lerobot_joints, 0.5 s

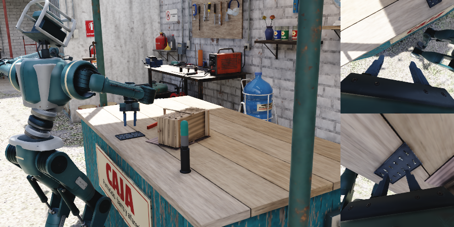R joints 68 35 -80 97 -101 102 30, 416 -162 66, -21 -13 -97, 52 -85 0, 44. L joints 108 81 -91 113 -69 88 -36, 391 324 273, 11 -32 -94, -94 -34 0, 69. Torso joints 357. Base. Camera -1024 -1475 599, 79 56 -24, 57 -82 -3
{"right_j1.pos": 67.8, "right_j2.pos": 34.5, "right_j3.pos": -79.6, "right_j4.pos": 97.3, "right_j5.pos": -101.3, "right_j6.pos": 101.8, "right_j7.pos": 30.4, "right_grip.pos": 40, "left_j1.pos": 108.2, "left_j2.pos": 81.2, "left_j3.pos": -91.4, "left_j4.pos": 113.3, "left_j5.pos": -69.0, "left_j6.pos": 88.1, "left_j7.pos": -35.6, "left_grip.pos": 63, "t1.pos": 357.5, "forward.pos": 0.0, "left.pos": 0.0, "turn_left.pos": 0.0}

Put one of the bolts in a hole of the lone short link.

{"right_j1.pos": 74.8, "right_j2.pos": 30.2, "right_j3.pos": -89.6, "right_j4.pos": 94.7, "right_j5.pos": -99.3, "right_j6.pos": 102.1, "right_j7.pos": 13.0, "right_grip.pos": 18, "left_j1.pos": 108.3, "left_j2.pos": 81.1, "left_j3.pos": -91.3, "left_j4.pos": 113.2, "left_j5.pos": -68.9, "left_j6.pos": 88.3, "left_j7.pos": -35.6, "left_grip.pos": 63, "t1.pos": 356.3, "forward.pos": 0.1, "left.pos": 0.1, "turn_left.pos": 0.0}
